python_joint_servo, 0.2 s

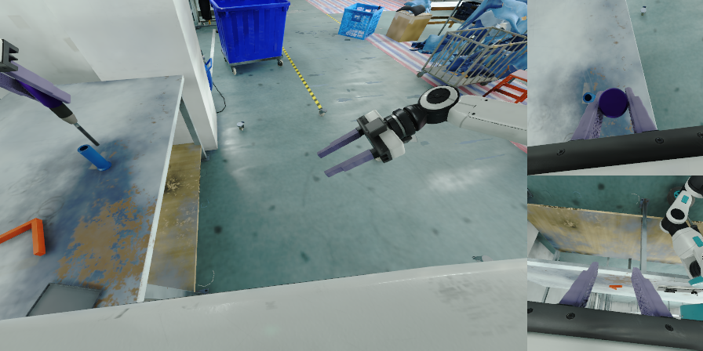R joints 87 69 -101 95 139 -62 96, 448 -219 160, 0 77 -64, -100 0 0, 60. L joints 71 55 -34 77 62 -95 9, 610 470 305, 50 1 -87, 2 -100 1, 37. Torso joints 345. Base. Head -6 54. Camera 143 -7 545, 58 -6 -81, -10 -99 0
right.servo_j([1.513, 1.212, -1.759, 1.652, 2.430, -1.080, 1.673])
right.gripper.move(0.060)
left.servo_j([1.239, 0.965, -0.599, 1.345, 1.082, -1.664, 0.151])
left.gripper.move(0.037)
torso.move(0.345)
base.move(0.000, 0.000, 0.000)
head.move(-0.105, 0.942)

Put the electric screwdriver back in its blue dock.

right.servo_j([1.513, 1.212, -1.759, 1.651, 2.431, -1.081, 1.671])
left.servo_j([1.295, 0.924, -0.622, 1.166, 0.990, -1.611, 0.122])
left.gripper.move(0.001)
